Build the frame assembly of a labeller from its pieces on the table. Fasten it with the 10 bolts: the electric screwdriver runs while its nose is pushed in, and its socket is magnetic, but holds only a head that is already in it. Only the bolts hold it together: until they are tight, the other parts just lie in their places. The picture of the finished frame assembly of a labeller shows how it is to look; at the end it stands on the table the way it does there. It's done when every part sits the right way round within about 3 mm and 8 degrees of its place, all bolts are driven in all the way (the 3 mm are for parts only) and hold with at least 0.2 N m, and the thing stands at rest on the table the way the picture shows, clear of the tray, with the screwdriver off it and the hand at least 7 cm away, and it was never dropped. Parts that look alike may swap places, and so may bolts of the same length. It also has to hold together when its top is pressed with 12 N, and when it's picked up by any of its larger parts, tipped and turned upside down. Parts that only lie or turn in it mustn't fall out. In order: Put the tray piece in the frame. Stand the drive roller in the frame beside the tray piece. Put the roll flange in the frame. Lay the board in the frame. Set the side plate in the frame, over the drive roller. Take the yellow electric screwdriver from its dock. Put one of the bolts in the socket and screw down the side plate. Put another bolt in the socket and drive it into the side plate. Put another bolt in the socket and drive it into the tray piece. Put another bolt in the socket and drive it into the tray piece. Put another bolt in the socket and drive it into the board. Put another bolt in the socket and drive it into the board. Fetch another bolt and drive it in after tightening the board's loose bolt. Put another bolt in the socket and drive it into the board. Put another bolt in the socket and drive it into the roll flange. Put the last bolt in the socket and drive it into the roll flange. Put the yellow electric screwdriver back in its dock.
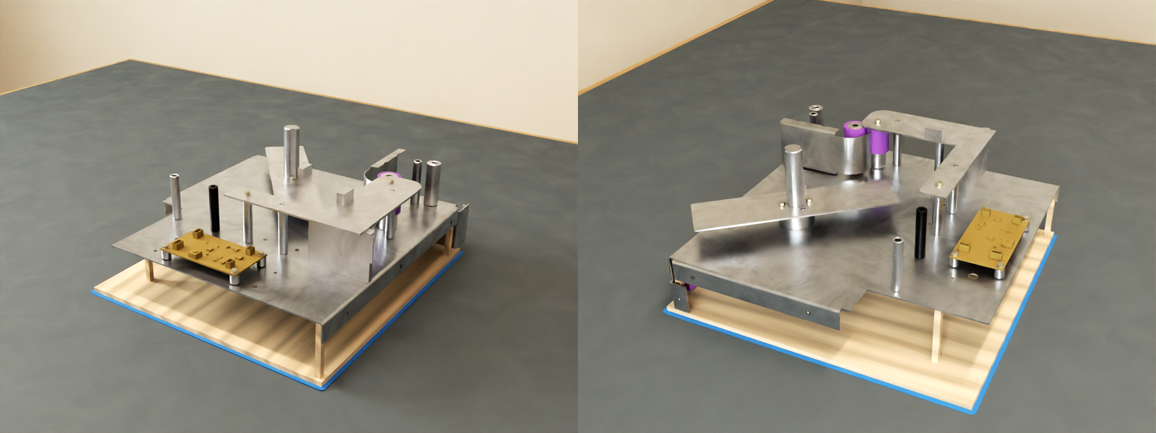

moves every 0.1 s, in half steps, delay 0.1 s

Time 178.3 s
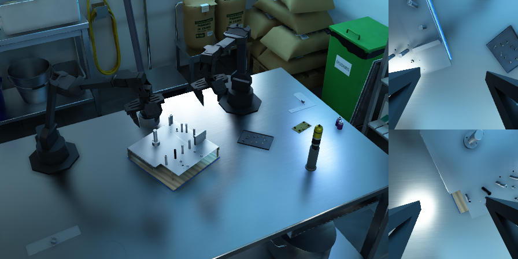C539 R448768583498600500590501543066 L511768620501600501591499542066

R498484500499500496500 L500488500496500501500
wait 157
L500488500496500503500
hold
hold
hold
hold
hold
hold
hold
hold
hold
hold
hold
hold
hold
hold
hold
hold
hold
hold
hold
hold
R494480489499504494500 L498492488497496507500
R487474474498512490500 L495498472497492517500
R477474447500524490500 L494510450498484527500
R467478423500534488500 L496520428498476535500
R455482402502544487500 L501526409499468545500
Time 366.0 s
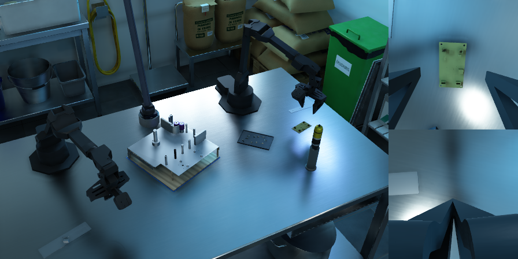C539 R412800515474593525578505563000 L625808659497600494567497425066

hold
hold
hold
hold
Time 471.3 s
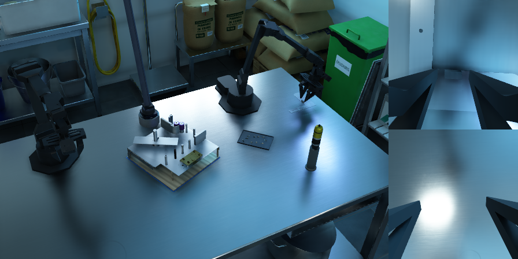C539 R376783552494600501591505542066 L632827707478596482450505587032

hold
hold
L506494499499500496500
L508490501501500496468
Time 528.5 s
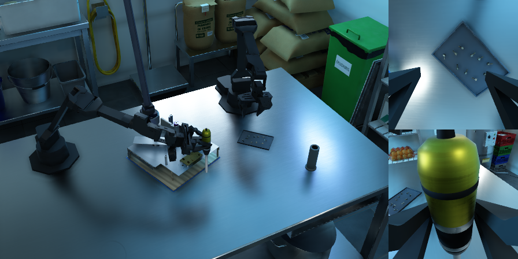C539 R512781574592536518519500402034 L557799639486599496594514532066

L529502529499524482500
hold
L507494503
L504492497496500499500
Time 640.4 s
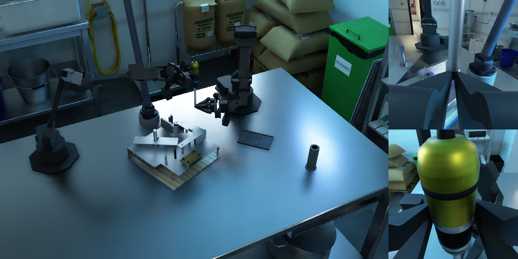C539 R498751647576538553557500418034 L496786640400508494494500600002

hold
hold
R499508496 L499462494
R497492496497498496500 L499470494491498506500
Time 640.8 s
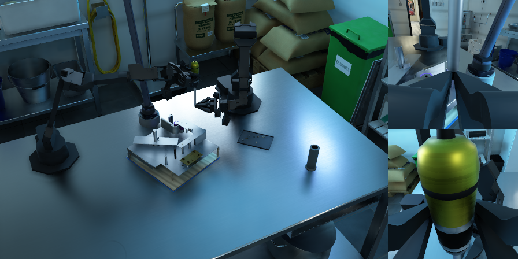C539 R498751647576538553557501418034 L496786640400508495495500600002

R495472497499500492500 L499482492494498503500
R493460497498500490500 L499490492496498501500
R493452497500500490500 L499496494498498500500
L499494494
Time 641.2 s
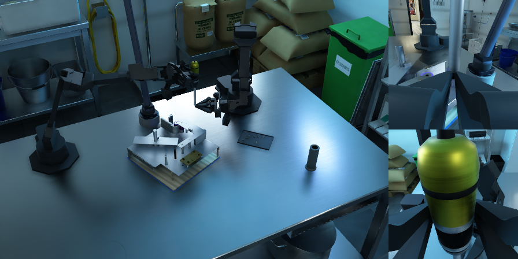C539 R498751647576538553557500418034 L496786640401509494494500600001

R491450497 L499492494498498502500
hold
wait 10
L499490496498498500514
R492448499502500489500 L500490498496498501508
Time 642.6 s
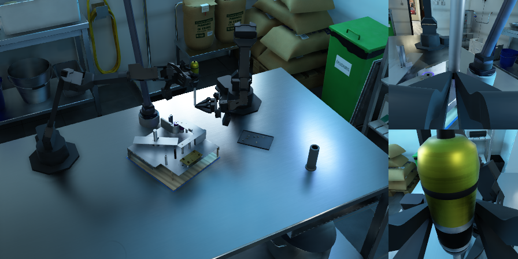C539 R498751647575539553558500418034 L496786640401509494494500600003

R492446499 L500490500
L500490500
L500492500496500501500
L500496500
L502502502498500500504
L505504503
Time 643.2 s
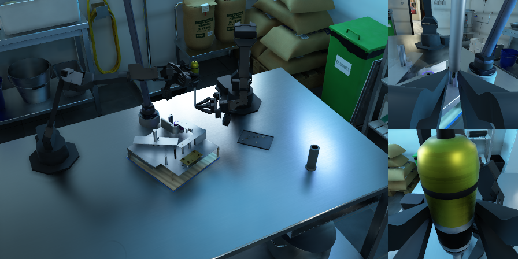C539 R498751647575539553558500418034 L496786640401509494494500600009

L509508503
L513506502
L514504502
L513500502
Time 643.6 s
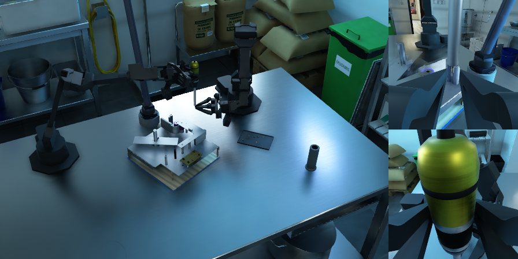C539 R498751647575539553558500418034 L497788640401509494494501600013

L508498501
R492446499 L504494497498500500500
L501492496496500501500
hold
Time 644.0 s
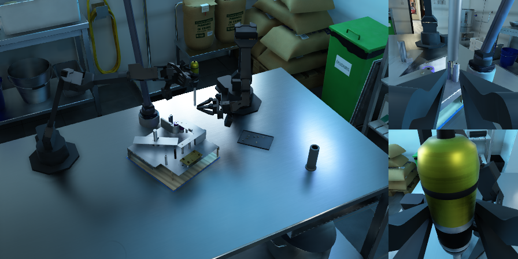C539 R498751647575539553558500418034 L499788640401509494494501600013

hold
hold
hold
hold
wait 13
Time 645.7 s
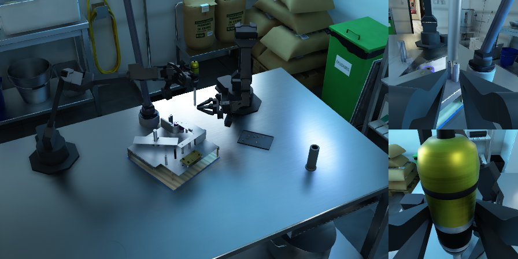C539 R498751647575539553558500418034 L499788640401509494494501600013

hold
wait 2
R494448499 L505492495
R496452499503500491500 L511492496
R498452498 L522492496498500500500
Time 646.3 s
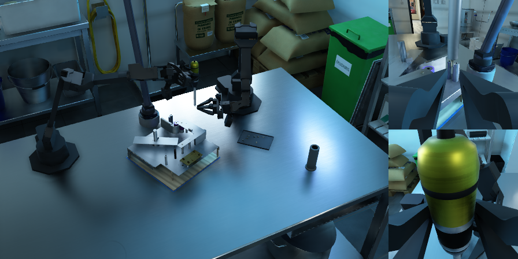C539 R498750647575538553558500418034 L499788640401510494494501600013

R498450498501500494500 L532494497502502498500
R491438495501500492500 L538496500507504495500
R480422491500500488500 L543498503512504488500
R465424488500496488500 L544506507521506480500
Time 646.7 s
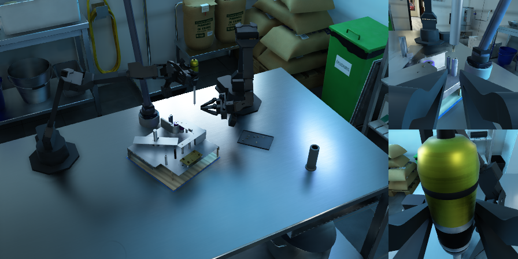C539 R497749647575539554558500419034 L504789641401513496495495600013

R450438482503490491500 L542514509529504471500
R427450476503484493500 L542524509540502461500
R410464471503480493500 L542534509549498451500
R397476469505476493500 L548540506555494444500
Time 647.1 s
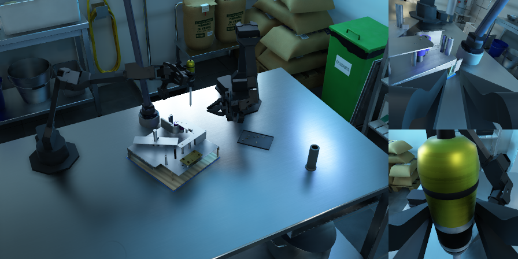C539 R490750644570541559564500423034 L511794643405531503493471596013

R392486474507474491500 L555542501555486440500
R397498479509476490500 L564542495552480436500
R412510486510480490500 L571542490548472435500
R432518493510488490500 L581542484544464434500
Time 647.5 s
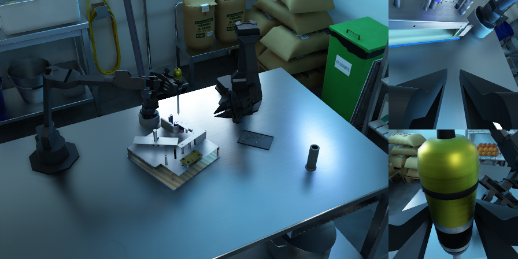C539 R476757640561540568574500433034 L520803644419558510471445578013

R455520498508494488500 L588544479539458432500
R474522500507498491500 L595548474533452432500
R490526502505500495500 L602554468529450432500
R496520499 L607556463523446433500
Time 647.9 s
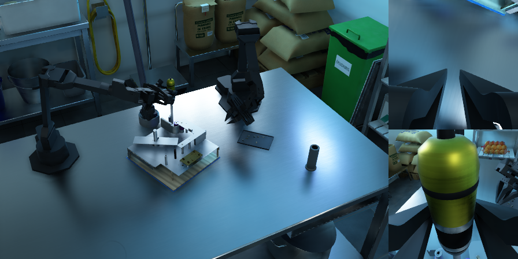C539 R471767640559538571577500436034 L533812642443582510433447551013

R500512498 L612552457517444434500
R502504498 L614546452509442436500
L615536448500442439500
L605524450495448446500
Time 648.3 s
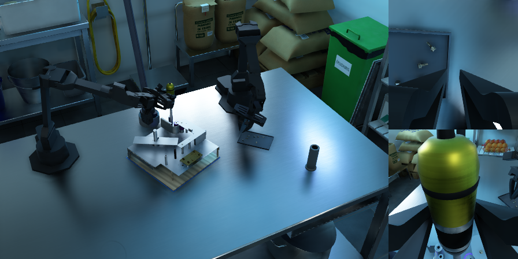C539 R470771640559538572577501436034 L550821636472596505406472519013

L590514454492454455500
L569506462490466467500
L546500470492478477500
L527494479492488487500
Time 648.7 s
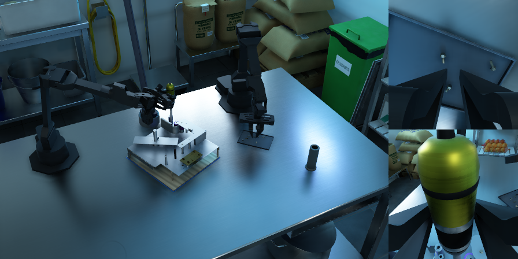C539 R470771640559538572577501436034 L562823631492600499400492497013

L512490488
L505490491496500499500
L501490494
hold
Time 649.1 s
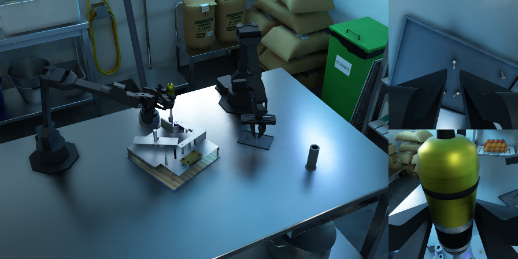C539 R470771640559538572577501436034 L563824631494600498400494495013

hold
hold
hold
hold
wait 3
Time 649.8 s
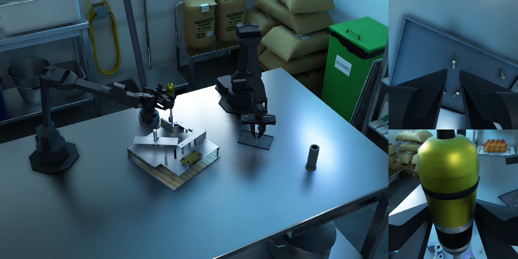C539 R470771640559538572577501436034 L563824631494600498400494496013

hold
hold
hold
hold
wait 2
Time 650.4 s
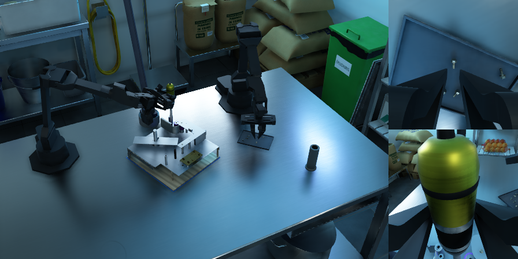C539 R470771640559538572577501436034 L563824631494600498400494496013

hold
hold
hold
hold
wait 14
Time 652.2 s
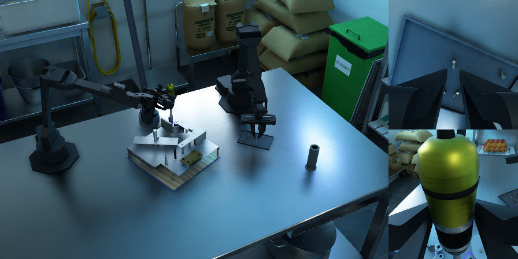C539 R470771640559538572577501436034 L563823631494600498400494496013

hold
hold
hold
hold
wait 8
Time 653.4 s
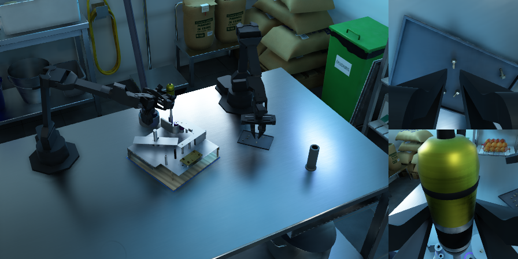C539 R470771640559538572577501436034 L563823631494600498400494496013

hold
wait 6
R502480498 L501494496
R500480500 L500504498498500500500
R500482500 L500514500500500500500
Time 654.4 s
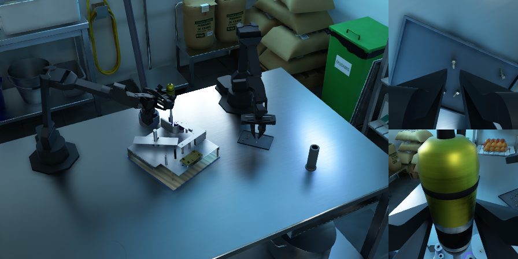C539 R470771640559538572577501436034 L563823631494600498400494496013

R498486498 L500524500
R498486498 L502526500
R498486498503502495500 L502520498
L502514498
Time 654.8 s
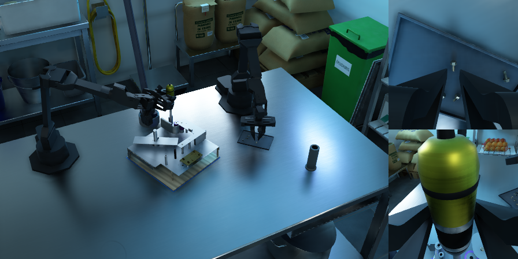C539 R470773640558538572577501436034 L563827631494600499400494496013

R502480500 L502510498498498500500
L502506498
hold
L502498498
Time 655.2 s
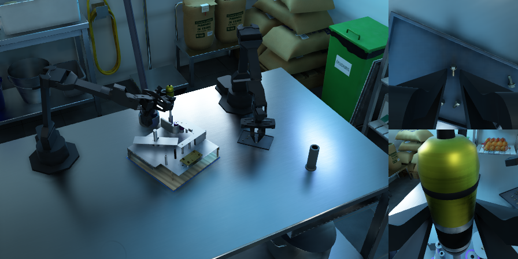C539 R470773640559538572577502436034 L563829631494600499400494495013

L501494494498500498500
L503490493496500499500
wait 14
R500478500 L503490491496500499487
R500478498
hold
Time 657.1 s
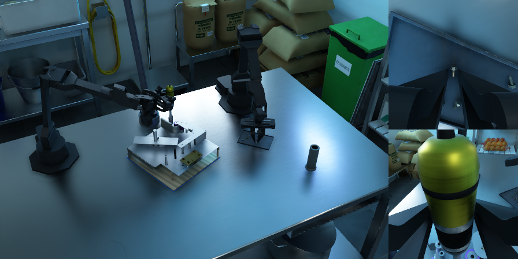C539 R470773640559538572577502436034 L563829631494600499400494495003

hold
R500478498
hold
R500480498
hold
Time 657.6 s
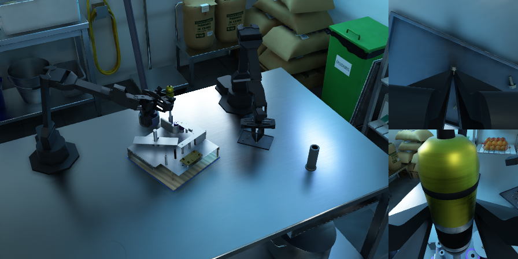C539 R469774640559538572577502436034 L563829631494600499400494495002

R502480498
R502480498
R502482498
R502484498
R502486498
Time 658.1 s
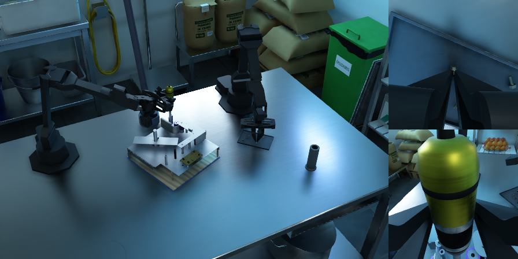C539 R469774640559538572577501436034 L563829631494600499400494495002

R502486498
R504486497
R504486497
hold
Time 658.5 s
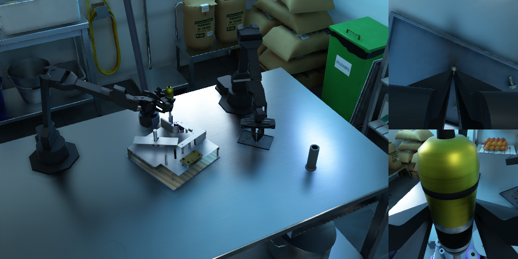C539 R469775640559538572577501436034 L563829631494600499400494495002

hold
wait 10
R504484497 L501486492
R502488498 L502474489494500499500
R502494500502500498500 L500460488
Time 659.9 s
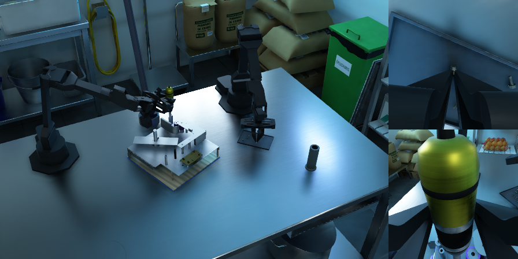C539 R469775640559537572577501436034 L563829631494600499400494495002

R502502498502500500500 L498448486492504501500
R502508498500500502500 L488444490495508505500
R502514498 L471448499496514513500
R500516498498500502500 L451456512500522522500
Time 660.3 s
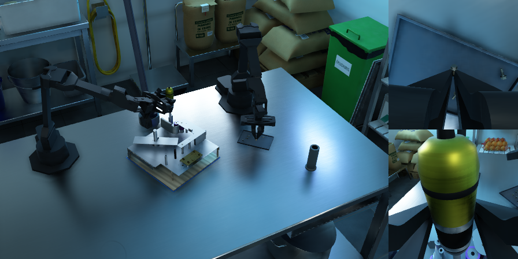C539 R469776640559537572577502436034 L562824631492600500400492499002

R500516498 L430462528504534534500
L413464537503544542500
L401462541500548549500
R498516500 L399458537495550554500
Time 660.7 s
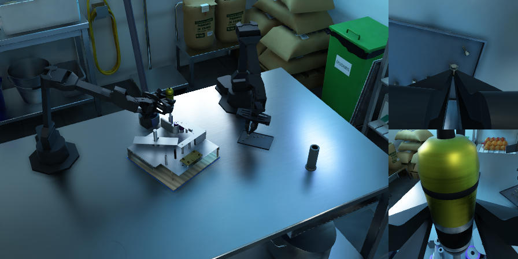C539 R469776640559537572577502436034 L550820637472596507406471521002

L400452531491548556500
L401450529485546557500
L403454527482544560500
L404460522476544563500
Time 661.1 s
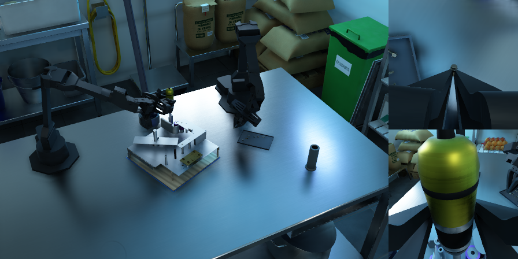C539 R469776640559537572577502436034 L535814642447584514429447546002

L407466516471540566500
L408472510465536567500
L413472503459530568500
L420468495453524567500
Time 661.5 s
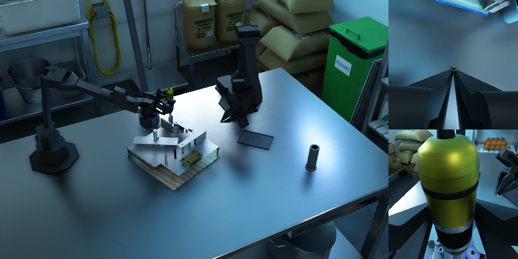C539 R469776640559537572577502436034 L521810644424563515464440571002

L429464486446516564500
L442464481447508556500
L458470481456504542500
R500516500 L475476486470500525500
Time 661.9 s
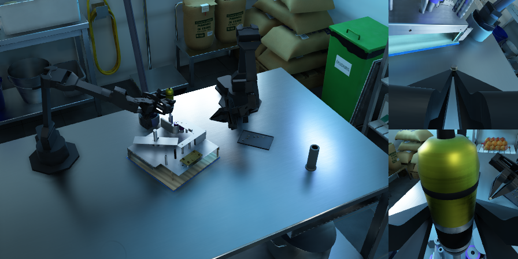C539 R469776640559537572577502436034 L511805642409540507488457589002

L490484490
L497488494492498503500
hold
R498514500
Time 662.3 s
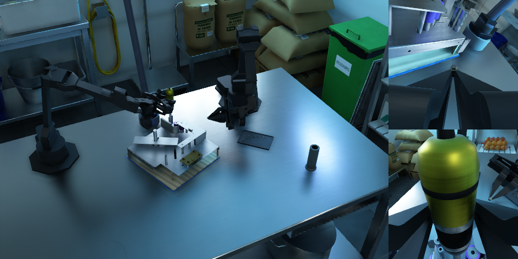C539 R469776640559537572577502436034 L510804641407536505490462592002

hold
hold
hold
R498514500
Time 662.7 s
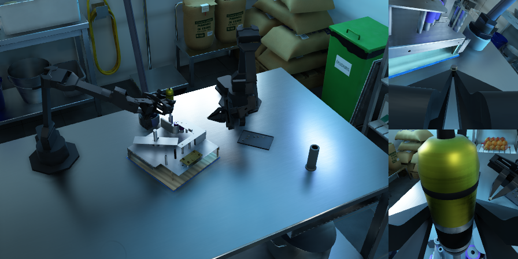C539 R469777640559537572577502436034 L510804641407536505490462592002

hold
hold
hold
R498516500
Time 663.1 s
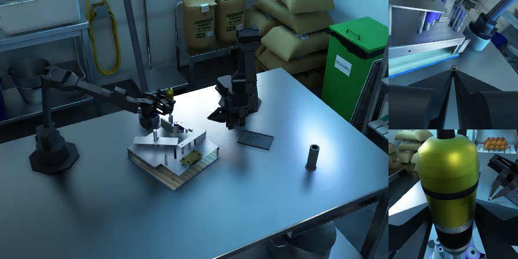C539 R469777640559537572577502436034 L510804641407536505490462592002

hold
hold
hold
hold
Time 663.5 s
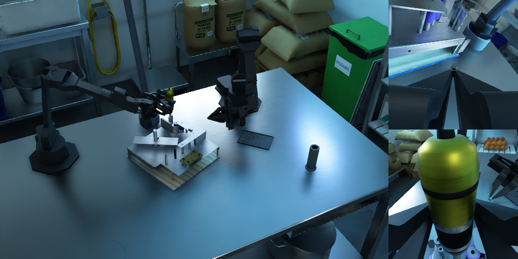C539 R469777640559537572577502436034 L510804641407536505490462592002

hold
hold
hold
hold
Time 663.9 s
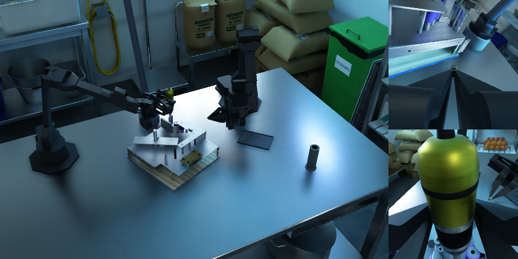C539 R469777640559537572577502436034 L510804641407536505490462592002

hold
hold
hold
hold
